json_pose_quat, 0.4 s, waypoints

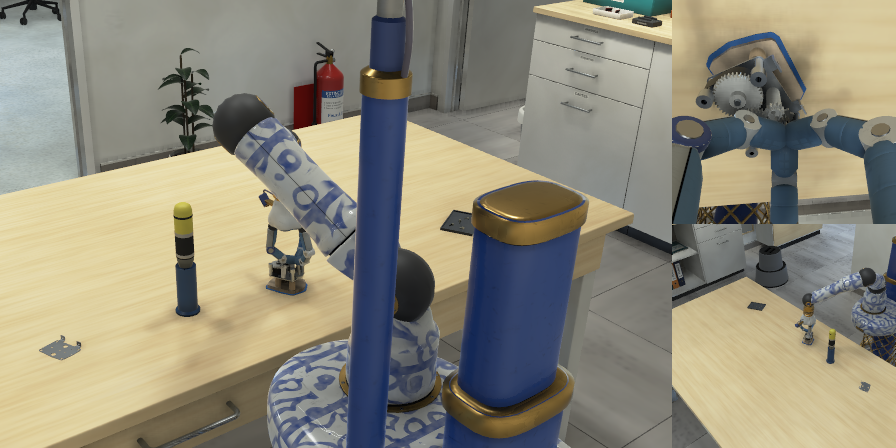R 508 -137 56, -7 -10 -99, -48 -87 12, 0, tips 0 -6 133, 6 4 133, -6 3 134. Base. Camera -746 758 884, 71 -56 -43, -61 -79 3
{"arm": {"position": [0.508, -0.137, 0.056], "rotation": [0.057, 0.967, -0.247, -0.023], "gripper": 0.000, "thumb": [0.000, -0.006, 0.133], "index": [0.006, 0.004, 0.133], "middle": [-0.006, 0.003, 0.134]}, "base": [0.000, 0.000, 0.000]}

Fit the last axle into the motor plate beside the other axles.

{"arm": {"rotation": [0.052, 0.970, -0.236, -0.032], "thumb": [-0.001, -0.001, 0.130], "index": [-0.004, 0.000, 0.125], "middle": [0.006, -0.003, 0.124]}}
